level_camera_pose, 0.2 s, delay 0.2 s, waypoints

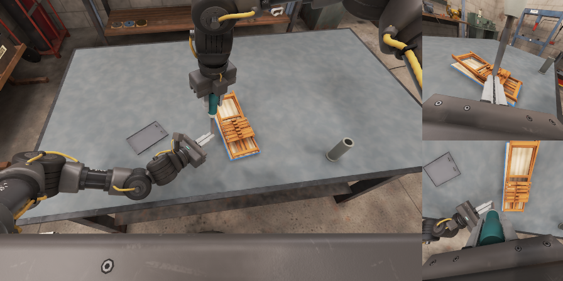R 4 430 392, 0 100 1, 86 0 51, 35. L -3 591 385, 70 18 70, 71 0 -71, 2. Base. Head 0 58. Camera 690, 0 85 53, 100 0 0
R501608348500600501586500551035 L499648346570518570571500429002 B500500500 E500500

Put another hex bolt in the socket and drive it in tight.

R501608348499600501586500551000 L499646346571504571571499429000 E498500
